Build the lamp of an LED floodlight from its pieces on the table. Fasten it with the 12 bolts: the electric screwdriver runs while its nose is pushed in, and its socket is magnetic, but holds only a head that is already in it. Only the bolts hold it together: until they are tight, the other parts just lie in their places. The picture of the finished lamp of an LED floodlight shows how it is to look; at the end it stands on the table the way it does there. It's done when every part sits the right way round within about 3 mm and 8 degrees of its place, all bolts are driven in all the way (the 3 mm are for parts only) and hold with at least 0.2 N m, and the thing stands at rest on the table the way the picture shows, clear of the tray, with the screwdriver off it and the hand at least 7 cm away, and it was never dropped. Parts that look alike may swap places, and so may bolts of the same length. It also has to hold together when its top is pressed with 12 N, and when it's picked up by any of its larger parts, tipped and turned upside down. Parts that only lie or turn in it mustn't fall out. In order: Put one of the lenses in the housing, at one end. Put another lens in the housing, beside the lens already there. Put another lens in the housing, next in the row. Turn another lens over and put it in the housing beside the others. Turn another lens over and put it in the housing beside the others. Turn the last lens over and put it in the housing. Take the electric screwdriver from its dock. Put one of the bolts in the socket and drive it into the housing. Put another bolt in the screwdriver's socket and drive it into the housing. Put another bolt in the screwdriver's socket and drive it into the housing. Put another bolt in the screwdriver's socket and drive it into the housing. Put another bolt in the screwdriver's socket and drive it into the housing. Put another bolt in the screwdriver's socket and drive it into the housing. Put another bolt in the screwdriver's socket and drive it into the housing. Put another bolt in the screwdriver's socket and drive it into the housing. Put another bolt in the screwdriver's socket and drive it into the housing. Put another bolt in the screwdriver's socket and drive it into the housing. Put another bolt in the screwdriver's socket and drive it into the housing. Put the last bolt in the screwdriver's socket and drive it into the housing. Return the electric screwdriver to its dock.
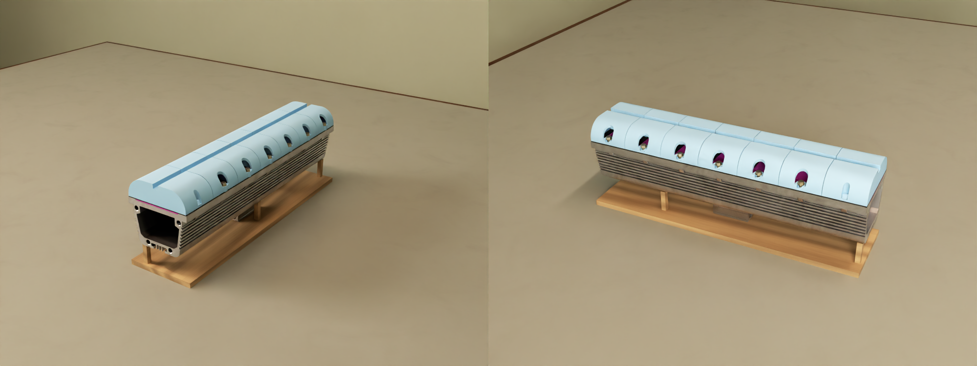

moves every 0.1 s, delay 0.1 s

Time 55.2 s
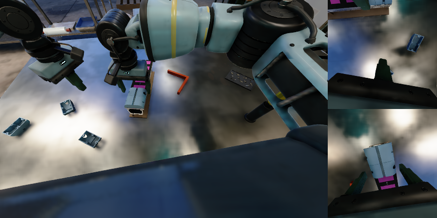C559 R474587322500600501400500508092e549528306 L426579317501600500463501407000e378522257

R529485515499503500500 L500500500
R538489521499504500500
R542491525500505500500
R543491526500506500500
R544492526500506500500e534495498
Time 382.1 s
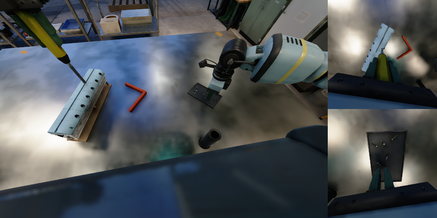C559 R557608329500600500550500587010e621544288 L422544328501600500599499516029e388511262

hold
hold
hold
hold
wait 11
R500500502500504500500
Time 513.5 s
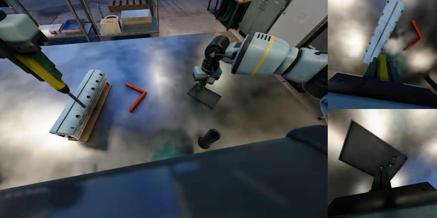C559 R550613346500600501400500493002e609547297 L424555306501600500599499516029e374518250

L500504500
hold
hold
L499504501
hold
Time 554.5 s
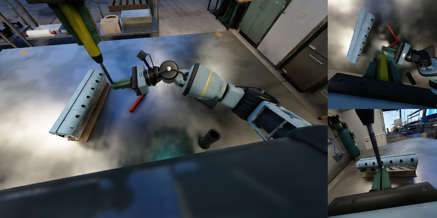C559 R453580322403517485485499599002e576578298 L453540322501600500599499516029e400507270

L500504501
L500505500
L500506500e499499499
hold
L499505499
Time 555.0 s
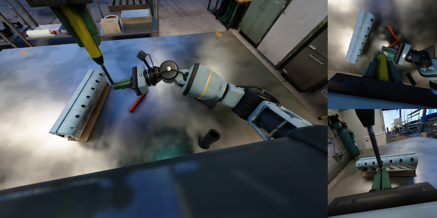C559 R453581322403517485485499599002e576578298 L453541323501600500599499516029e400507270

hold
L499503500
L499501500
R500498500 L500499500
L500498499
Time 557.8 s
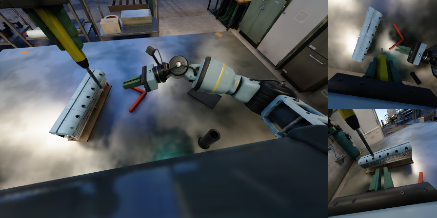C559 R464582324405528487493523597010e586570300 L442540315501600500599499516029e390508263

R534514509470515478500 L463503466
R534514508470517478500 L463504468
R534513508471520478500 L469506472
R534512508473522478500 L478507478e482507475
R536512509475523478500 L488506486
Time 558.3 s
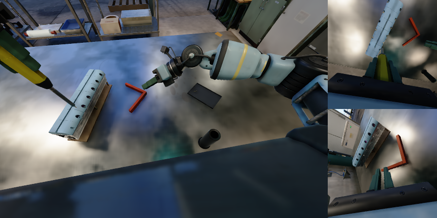C559 R483589328419557489538566565010e597551302 L423543298501600500599499516029e373513245

R537512509476525478500 L495504494
R537512508478527478500 L498503499
R536510507480529479500
R536510507482531480500
R536510508484532480500e499474498
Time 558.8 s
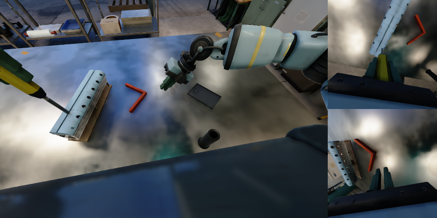C559 R503596333442581493581558505010e601535301 L420546295501600500599499516029e370516241

R536510509486533480500
R535510508488534481500
R535511506490535481500
R535509506493535481500e492480499
R535510506495534482500
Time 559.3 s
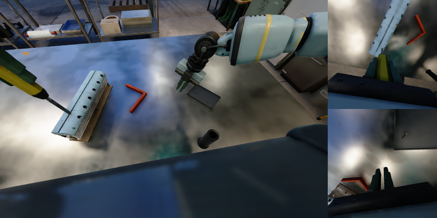C559 R522603337472596497577521440010e600525301 L420548295501600500599499516029e370516241

R534510507497533484500e497496500
R527510507499527487500
R519513505499520490500e496506503
R510510503500511494500
R504507501500504498500e501510502
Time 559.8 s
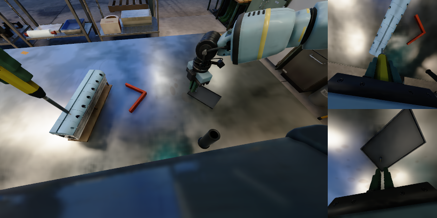C559 R538608340498600500538501407010e597521300 L420546295501600500599499516029e370516241

R501503500500501500500
hold
hold
hold
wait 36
R501501500 L502500500
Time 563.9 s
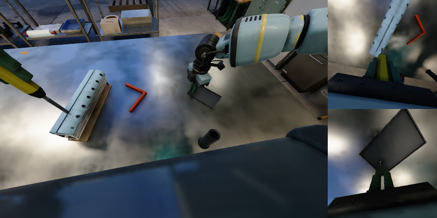C559 R539609340499600500534500406010e598523301 L420546295501600500599499516029e370516241

R504503501500497500500 L506501500
R507505502500495500500 L508503500
R506505502500496500500 L508505500
R504505501500497500500 L505508500
R502505501 L501509500
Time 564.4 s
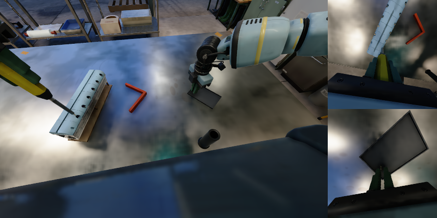C559 R541612341499600500539500408010e599524301 L423548295501600500599499516029e370516242

R500505501 L500508500
R499504500 L501505500
R500503500 L501503500
R500502500 L500501500
L500501500
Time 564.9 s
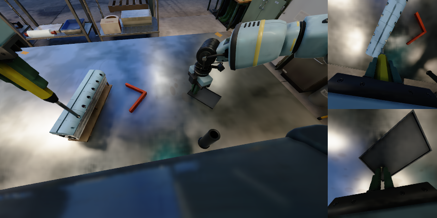C559 R542613341499600500540500408010e599526301 L423552295501600500599499516029e370517243

L500501501
L500501501
hold
L500501500
hold
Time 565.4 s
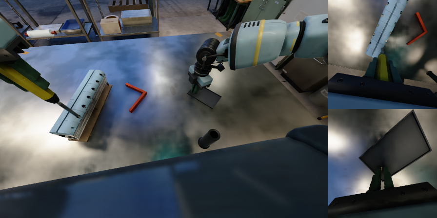C559 R542613341500600500540500408010e599526301 L423552295501600500599499516029e370518243

L500500500
R500502500500500500496
hold
hold
R500502499500500500497
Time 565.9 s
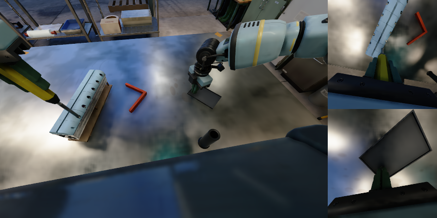C559 R542613341500600500540500408003e599526301 L423553295501600500599499516029e370518243

hold
hold
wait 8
R500499499 L500501500
R499496499 L501502500
R495490499500496502500 L501503499
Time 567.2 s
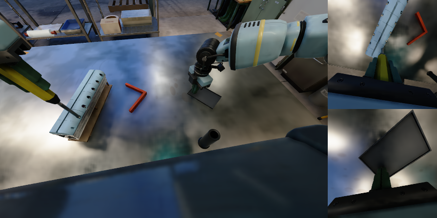C559 R542613341500600500540500408002e599525301 L423553295501600500599499516029e370518242

R490485498500492504500 L500504499
R483483496500484508500 L500504499
R474484495501476512500 L500506500
R467486493502470515500 L500506500
R463487492504466517500
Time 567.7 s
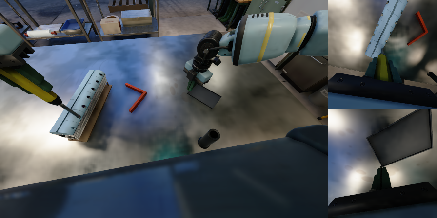C559 R532605339486599499565509424002e601525300 L423555295501600500599499516029e369519242

R462489492506465519500
R462491492508465519500 L500504500
R462490492511466520500
R462489492513467520500e500516502 L500504501
R462488492516468520500 Le500499499
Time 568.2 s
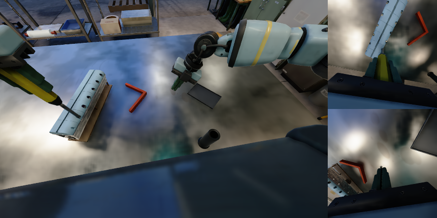C559 R511599335454589494588544482002e602533301 L423555295501600500599499516029e370519242

R461487491518469521500 L500504500
R462486493519471522500
R465492493520473521500 L500506500
R464488494523475522500
R463487493525476522500
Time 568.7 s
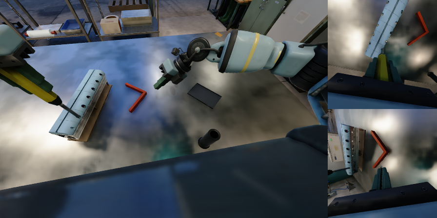C559 R491592331428568490557568546002e599544302 L423555295501600500599500516029e370518242

R463487491527478522500
R463488490528481522500
R463488490529483523500
R462488492530485523500
R464488492529487522500
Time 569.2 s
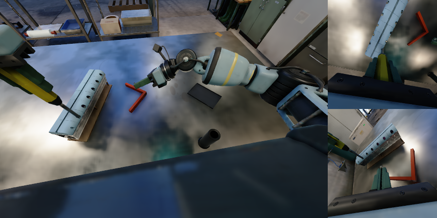C559 R470585326409540487506543590002e592561302 L423555295501600500599500516029e370518242

R466488492528490520500
R470491492523493517500 L500505500
R475494494516495512500
R483497497509497506500
R490499499503499502500 L499504500
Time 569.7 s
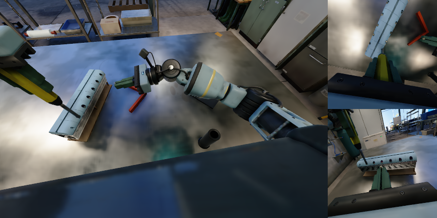C559 R454580322403517485485501599002e578579298 L423555295501600500599499516029e370518242

R496501500
L500504501
R500500500500500500500
hold
L500504500
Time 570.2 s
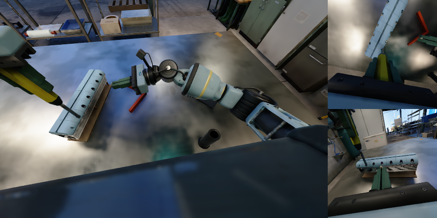C559 R452580322403517485484499599002e575580298 L423555295501600499599499516029e370518242

hold
hold
L500504500
hold
hold
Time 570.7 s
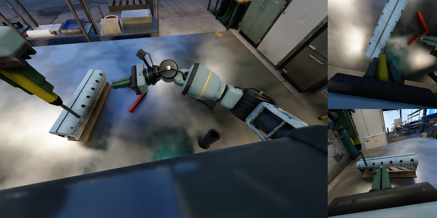C559 R452580322403517485484500599002e575580298 L423555295501600500599499516029e370518242

hold
hold
hold
hold
L500504500
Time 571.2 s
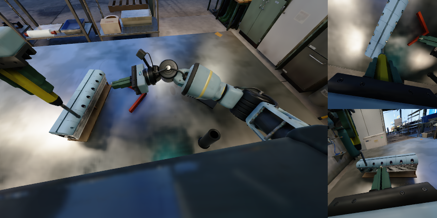C559 R452579322403517485484500599002e575579298 L423556295501600500599499516029e370518242

hold
hold
L500504501
hold
hold
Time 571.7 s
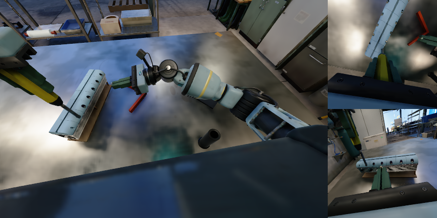C559 R452579322403517485484499599002e575579298 L423556295501600500599500516029e370518242

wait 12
L500501500
L501498500
L501492500
L502486501
L502478502
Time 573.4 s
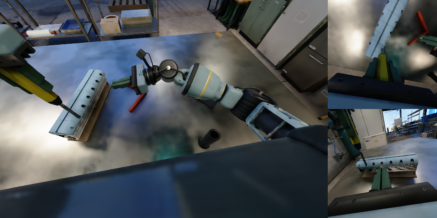C559 R452580322403517485484500599002e575579298 L423554295500600499599500516029e370518242

R500500500 L503476504
L509476510
L517479518
L525483525e524483525
L530486530
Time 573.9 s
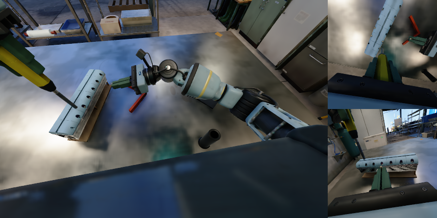C559 R452580322403517485484500599002e575579298 L428543299501600499599499516029e376512248

L531487533
L531488533
L531489532
L530491530
L523495525e529493517
